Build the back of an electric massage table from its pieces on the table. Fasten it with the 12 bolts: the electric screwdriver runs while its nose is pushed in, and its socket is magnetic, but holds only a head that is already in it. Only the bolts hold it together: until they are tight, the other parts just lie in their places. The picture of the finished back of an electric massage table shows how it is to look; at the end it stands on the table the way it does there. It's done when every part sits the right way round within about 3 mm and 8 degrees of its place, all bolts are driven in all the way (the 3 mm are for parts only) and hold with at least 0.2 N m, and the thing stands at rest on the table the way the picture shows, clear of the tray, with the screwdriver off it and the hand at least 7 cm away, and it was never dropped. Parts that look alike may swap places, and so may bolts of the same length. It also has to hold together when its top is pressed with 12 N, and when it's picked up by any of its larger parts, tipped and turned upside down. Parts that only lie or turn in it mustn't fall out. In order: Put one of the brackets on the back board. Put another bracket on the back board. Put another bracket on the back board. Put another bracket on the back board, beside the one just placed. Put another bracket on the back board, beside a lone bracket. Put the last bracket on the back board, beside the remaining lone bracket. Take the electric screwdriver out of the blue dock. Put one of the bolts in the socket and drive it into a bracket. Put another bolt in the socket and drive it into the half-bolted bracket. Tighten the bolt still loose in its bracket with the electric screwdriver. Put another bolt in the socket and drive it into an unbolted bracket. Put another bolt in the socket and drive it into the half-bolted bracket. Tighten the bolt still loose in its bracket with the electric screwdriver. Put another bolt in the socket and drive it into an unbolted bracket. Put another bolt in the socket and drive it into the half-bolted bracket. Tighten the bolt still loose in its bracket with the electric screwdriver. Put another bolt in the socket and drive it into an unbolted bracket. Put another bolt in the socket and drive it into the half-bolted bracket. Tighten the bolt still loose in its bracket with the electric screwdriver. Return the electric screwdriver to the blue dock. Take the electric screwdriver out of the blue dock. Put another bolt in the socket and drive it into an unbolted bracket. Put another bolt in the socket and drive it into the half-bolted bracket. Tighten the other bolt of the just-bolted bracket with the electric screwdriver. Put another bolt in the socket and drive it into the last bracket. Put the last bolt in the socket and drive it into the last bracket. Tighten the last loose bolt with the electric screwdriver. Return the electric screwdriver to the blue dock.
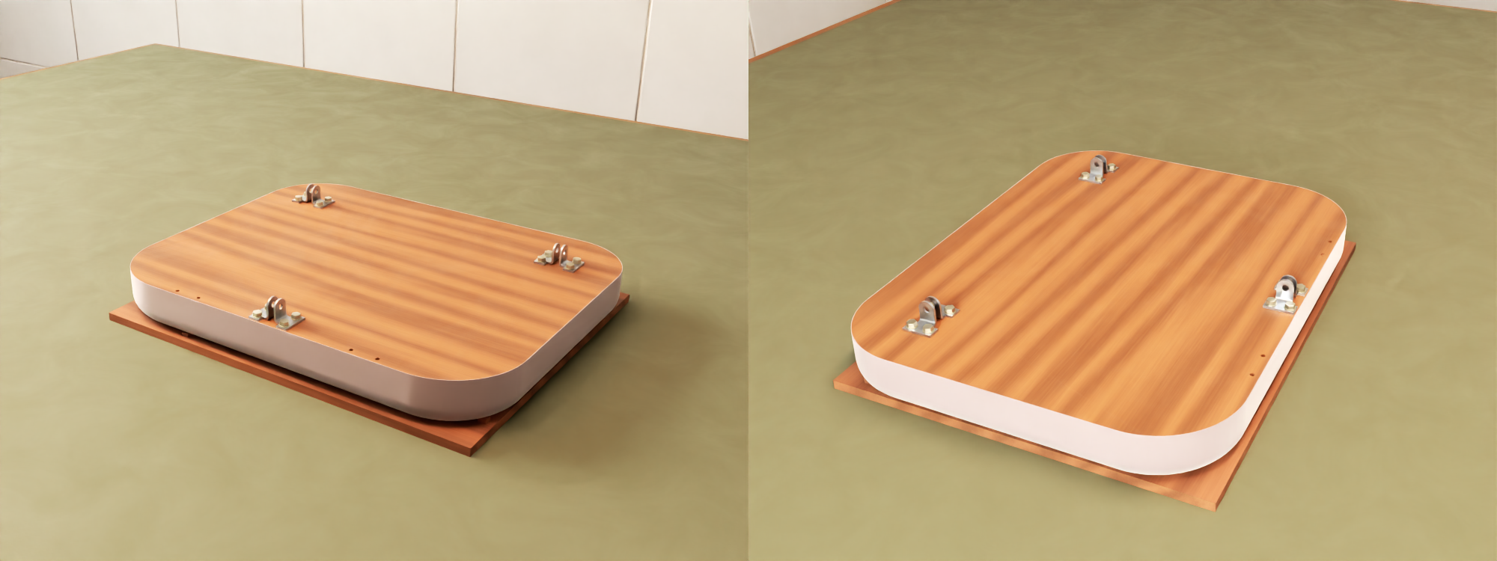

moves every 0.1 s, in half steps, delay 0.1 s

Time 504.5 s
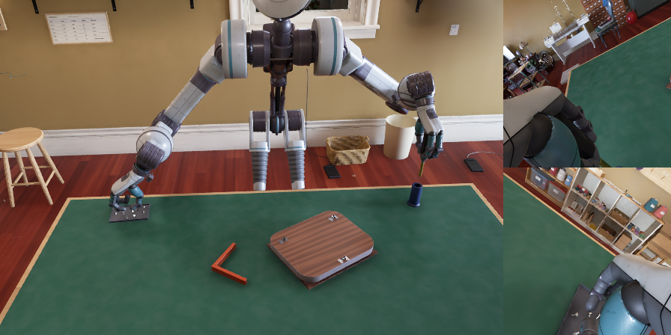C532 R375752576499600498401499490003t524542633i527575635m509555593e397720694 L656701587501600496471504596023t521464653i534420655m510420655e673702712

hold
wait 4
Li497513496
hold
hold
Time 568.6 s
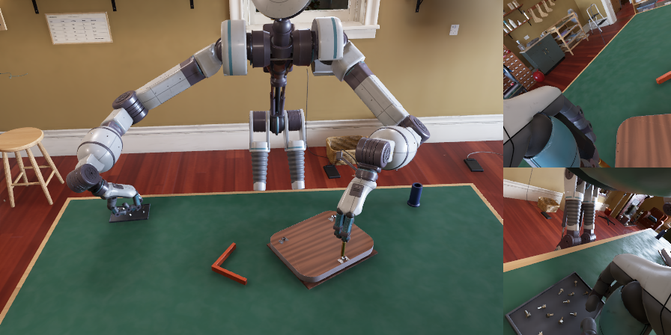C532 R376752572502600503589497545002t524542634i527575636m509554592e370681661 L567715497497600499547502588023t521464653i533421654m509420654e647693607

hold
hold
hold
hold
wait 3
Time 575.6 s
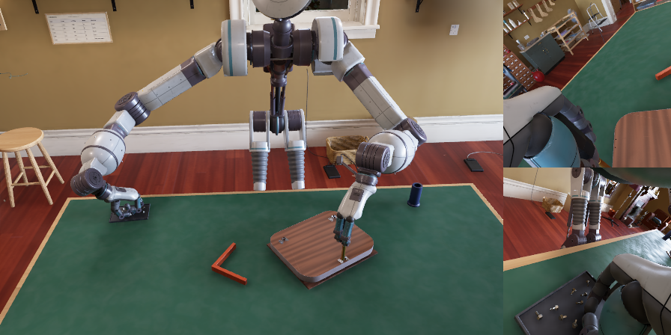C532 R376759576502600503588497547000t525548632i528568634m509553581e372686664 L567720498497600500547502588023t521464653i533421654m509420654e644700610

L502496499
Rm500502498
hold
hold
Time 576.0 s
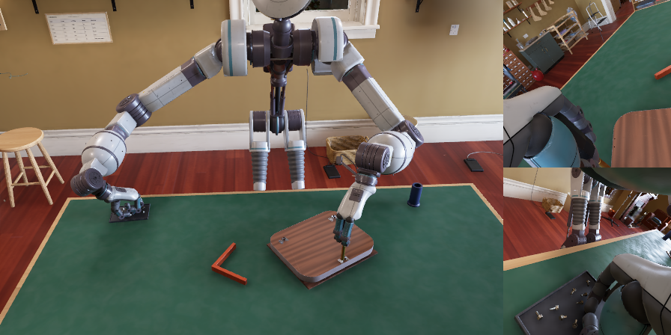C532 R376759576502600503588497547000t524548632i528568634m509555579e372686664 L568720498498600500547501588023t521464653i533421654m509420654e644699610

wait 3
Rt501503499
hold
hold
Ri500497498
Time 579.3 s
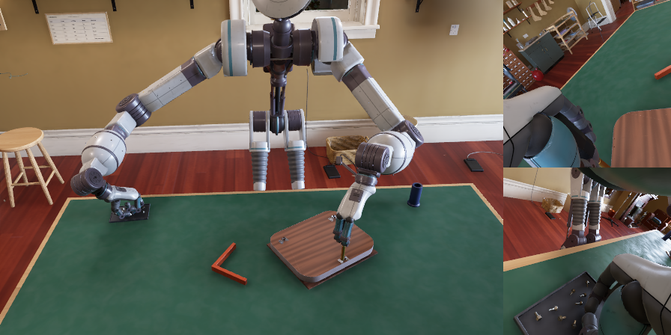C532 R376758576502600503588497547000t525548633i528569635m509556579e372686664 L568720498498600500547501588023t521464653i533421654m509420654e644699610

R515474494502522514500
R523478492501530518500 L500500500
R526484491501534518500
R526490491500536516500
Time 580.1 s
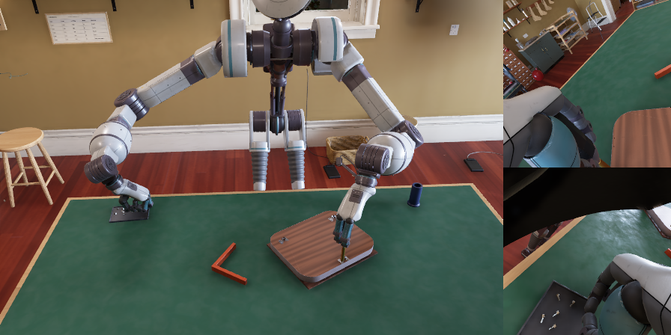C532 R385752572480598510598520503000t525548633i528569635m509556579e369683671 L568721498498600500547501588023t521464653i533421654m509420654e643700610

R524498489494538508500
R522498490496540507500 L500500500
R524500489495540505500
R522500490493540506500
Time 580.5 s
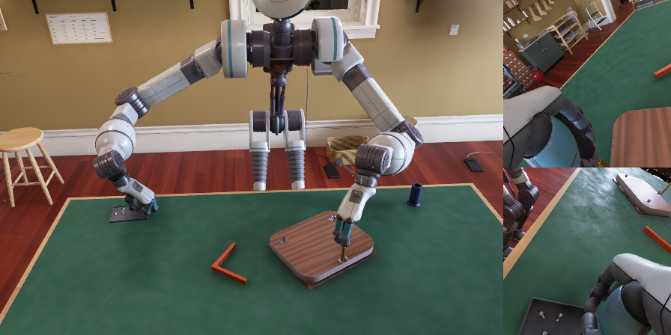C532 R390751570478597513594525475000t525548633i528569635m509556579e369683675 L568721498498600500547501588023t521464653i533421654m509420654e643700610

R523502492493540504500
R521500492492540502500
R520500490492538502500
R520500490492538502500 L500498500
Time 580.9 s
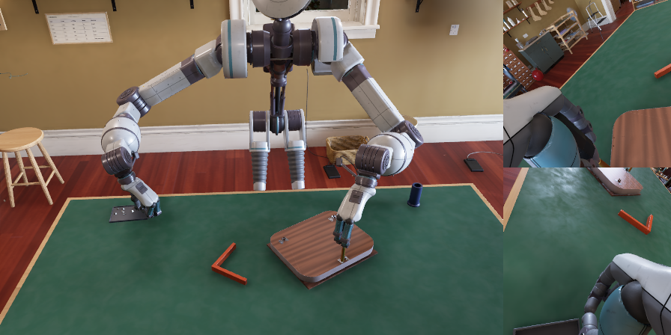C532 R394751568479597515584526452000t525548633i528569635m509556579e369684679 L568721498498600500547501588023t521464653i533421654m509420654e643700610

R520502490492540500500
R519502493489540499500
R517504493489538499500t500502499
R517504493489538497500
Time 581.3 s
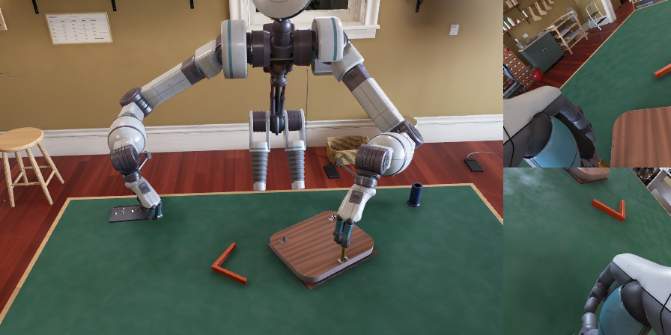C532 R398752566484597515564522427000t525548633i528569635m509556579e371688685 L568722498498600500547501588023t521464653i533421654m509420654e643700610

R519504493489538497500
R519504493489538497500t500503499
R517506493491538496500
R517506493490538494500
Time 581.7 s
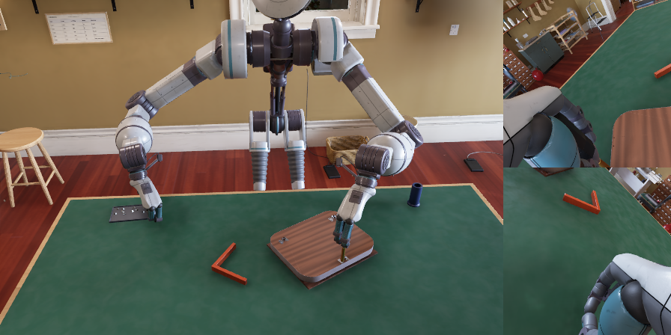C532 R402753565489599512545516412000t525548633i528569635m509556579e374693690 L568722498498600500547501588023t521464653i533421654m509420654e643700610

R515508494488538495500
R515510496486538495500
R514510498486538494500
R514512498486538494500
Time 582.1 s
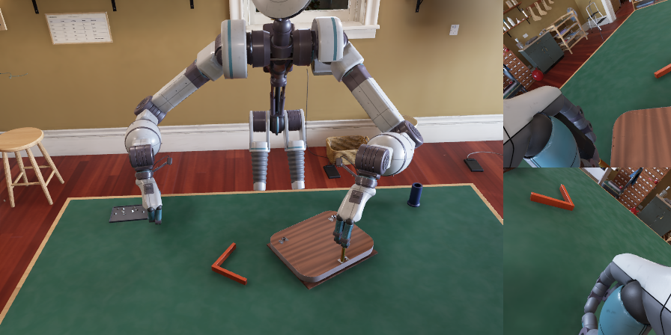C532 R405754563496600507520507402000t525548633i528569635m509556579e381702695 L568722498498600500547501588023t521464653i533421654m509420654e643700610

R512518499488536495500
R510520497488532495500
R506518498491522496500i500495498
R502514499494514500500t500502499i500496498
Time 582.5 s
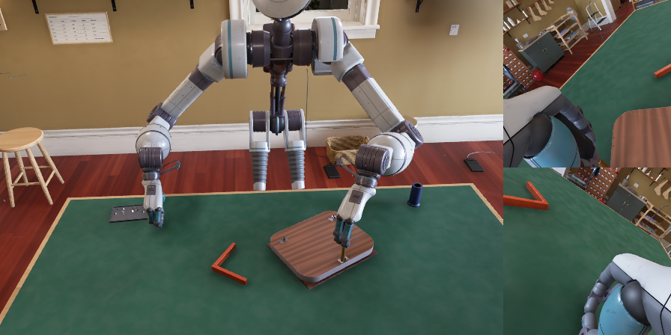C532 R408758562502600498495498400000t525548633i528568635m509556579e394716702 L568722498498600500547501588023t521464653i533421654m509420654e643700610

R500508500t500501499i500499499
Rt500499500i500501500
R500500500500500500500
R500498500t500499500i500501500
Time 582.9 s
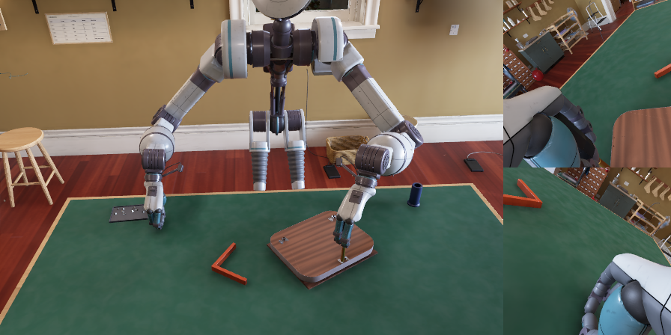C532 R408759562502600497492497400000t525548633i527569635m509556579e396717703 L568721498498600500547501588023t521464653i533421654m509420654e643700610

R500494500499498498500t500498500i500502500m500500502
R498488501501494496500t500495500i500505500m500499507
R494486502502488491500m500500507
R490484503503482489500i499503500m500500507
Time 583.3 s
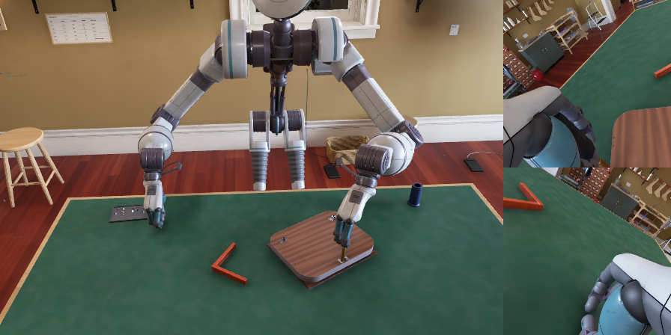C532 R408758562504600497494497400000t525544633i527572635m509555583e395716703 L568721498498600500547501588023t521464653i533421654m509420654e643700610

R488486503504478484500m500500507
R486486504506478484500t500499500m500499506
R484488502506478484500
R484490502506480484500m500500502
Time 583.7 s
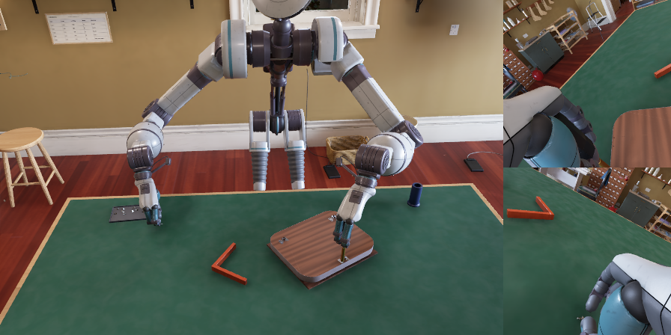C532 R405754563515599502511501401002t524542633i527574635m509554592e385707701 L568721498498600500547501588023t521464653i533421654m509420654e643700610

R488494501505484486500
R492496502504488491500
R496496501503492495500
R496498501
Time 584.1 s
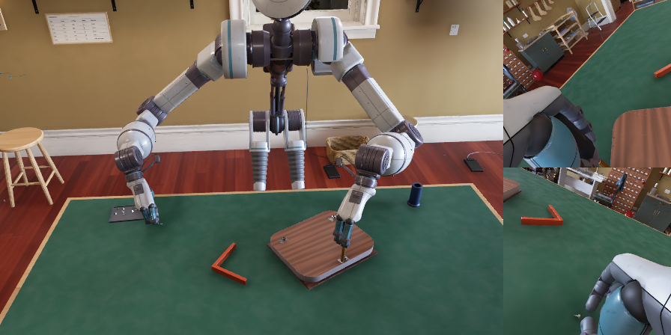C532 R404754563521598506520502402002t524542633i527574635m509554593e383704698 L568722498498600500547501588023t521464653i533421654m509420654e643700610

R498498501501498498500
hold
R500500500500500500500
hold
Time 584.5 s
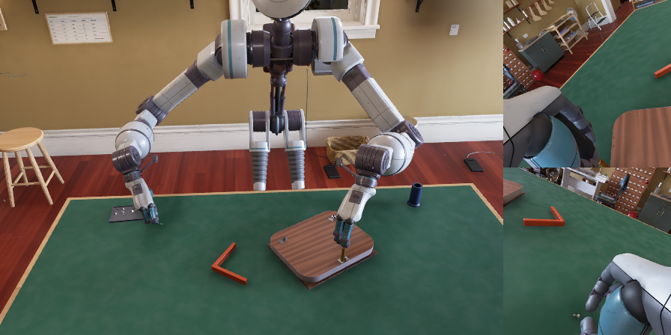C532 R404753563522597507521502402002t524542633i527574635m509554593e382703697 L568721498498600500547501588023t521464653i533421654m509420654e643700610

hold
R500498500e473462499 Le445556511
hold
hold
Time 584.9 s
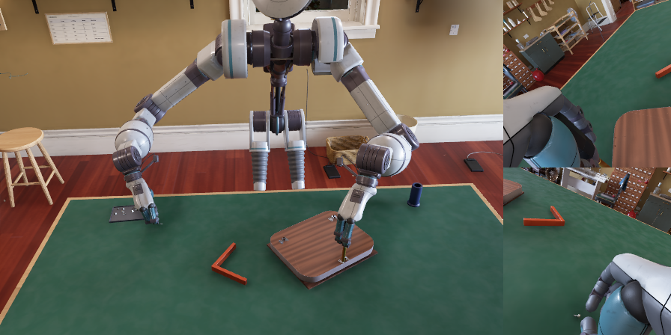C532 R403753563521597507521502402002t524542633i527574635m509554593e378698697 L568721498497600500547502588023t521464653i533421654m509421654e636707612

Lm499513495
hold
hold
hold
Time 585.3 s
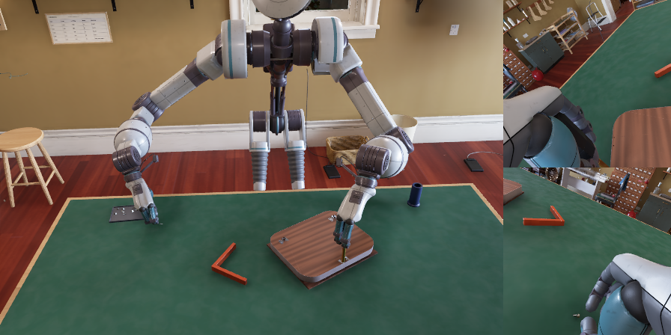C532 R404753563522597507521502402002t524542633i527574635m509554593e378699698 L568722498498600500547501588023t521464653i533421654m509421654e636707612

hold
hold
hold
hold
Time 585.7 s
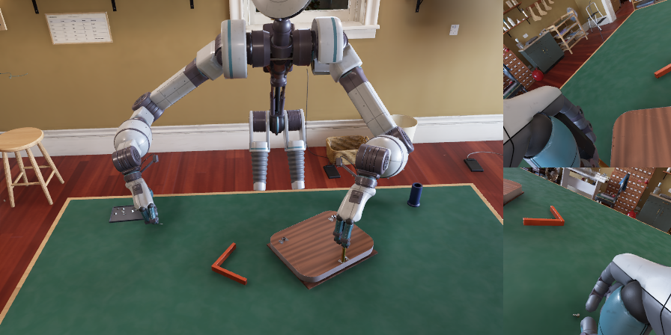C532 R404753563522597507521502402002t524542633i527574635m509554593e378698698 L568722498498600500547501588023t521464653i533421654m509421654e636707612

hold
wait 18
R502502499
R506504498 L500498500
R512508499500498500500 L502500499
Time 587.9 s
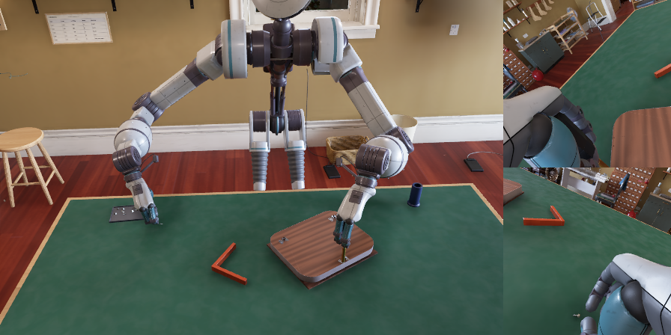C532 R404754563522597507521502402002t524542633i527574635m509554593e379699697 L568722498498600500547501588023t521464653i533421654m509421654e636707612

R516510498500496500500 L502504499
R515516496500494500500 L500506500
R515520496 L501508502
R514522496500496500500 L500510500
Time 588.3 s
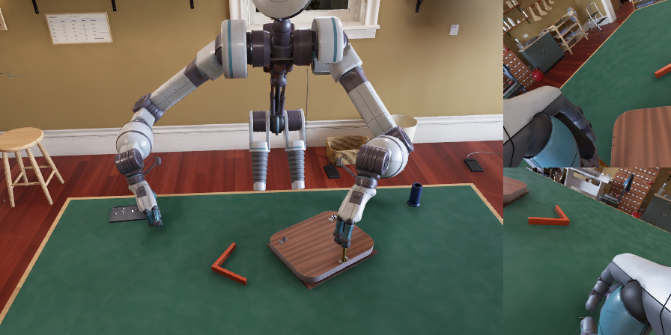C532 R407756563522597508524503403002t524542633i527574635m509554593e379700696 L568722498498600500547501588023t521464653i533421654m509421654e636707612

R510518497 L500510500
R504514499500498500500 L500510500
R501510498t500501500
Rt500504500i501496500 L502508501
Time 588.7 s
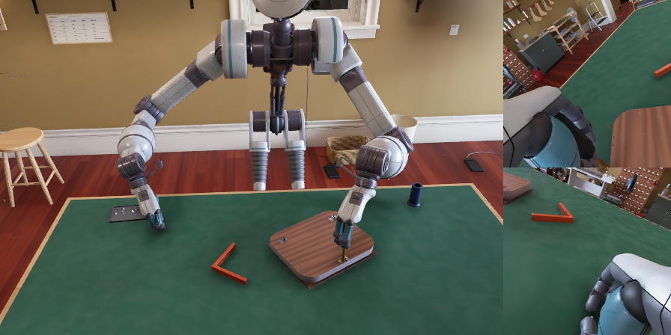C532 R408760562521597508525503403002t524542633i527574635m509554593e380701695 L568723498498600499547502588022t521464653i533421654m509421654e636707612

Rt500505500
R500500500i500496501 L501508502
Rt500503501i500496501 L498506501
Rt499503500i500495500
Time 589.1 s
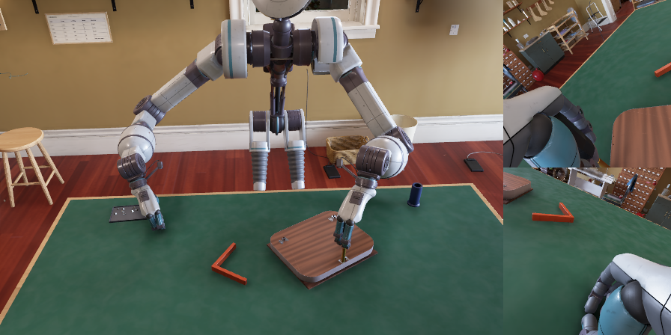C532 R409760562521597508525502403000t525547633i527570635m509554593e380701695 L568723498498600500547502588022t521464653i533421654m509421654e637707612

Rt500503500 L498508499
Rt500499500i500499500 L499508498
Rt500501499i500498499m500500499
Rt500502498i500497498m500500496
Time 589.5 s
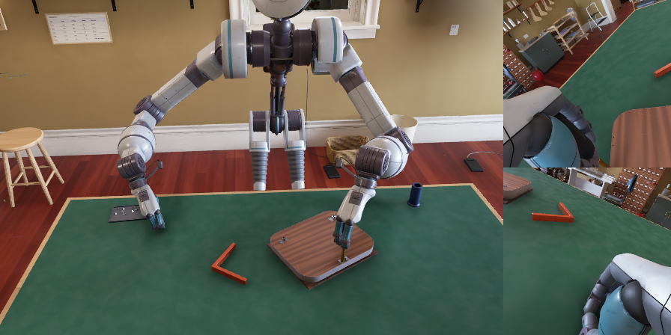C532 R408760562521597508525502403000t524549633i528567636m509554593e380701695 L568723498498600499547502588022t521464653i533421654m509421654e636707612

Ri501497498
R499498498t500503499m500500496 L500506500
R499494498m500500496 L501502502
R500488500t501504499i500497499m500500496 L501498502
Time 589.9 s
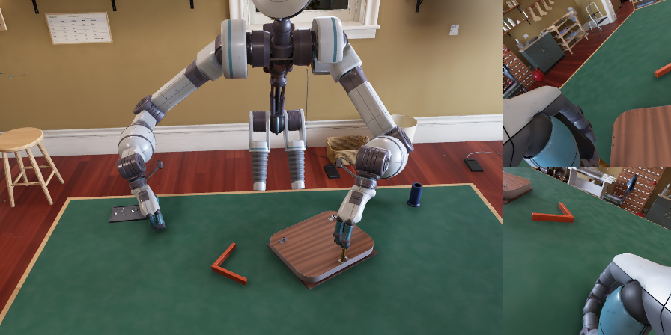C532 R408760562521597508525503403000t524549632i528565635m509555588e380701695 L568722498498600500547501588022t521464653i533421654m509421654e636707612

R500486500m500500496 L500492500
R500486500m500500496 L500484500
R500490500m500500496 L500474500
R500494500m500500496 L500470500
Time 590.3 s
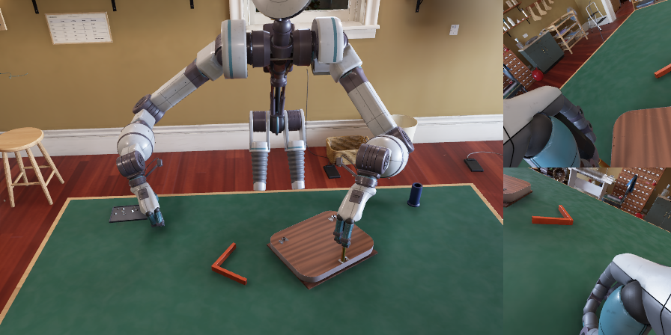C532 R408757562521597508525503403000t524550633i528565635m509555582e379700695 L568720498498600500547501588023t521464653i533421654m509421654e637706611

Rm500501497 L500472500
L500478500
L500484500
hold
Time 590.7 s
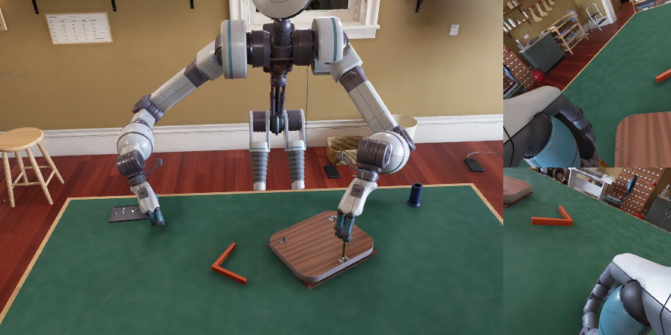C532 R408756562521597508525503403000t524550633i528565635m509556579e379700695 L568716498498600500547501588023t521464653i533421654m509421654e637705610

hold
hold
hold
Re466452497 Le484514502
hold
